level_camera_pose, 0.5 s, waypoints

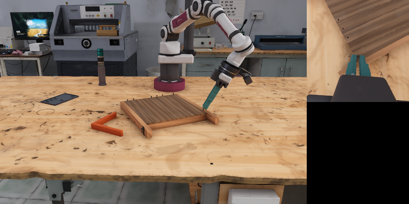R 195 322 892, -44 89 9, 17 -2 99, 6. Camera 384, 0 33 94, 100 1 0
R549581473456589509517498599006

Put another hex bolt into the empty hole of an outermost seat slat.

R549582473456589509517498599005
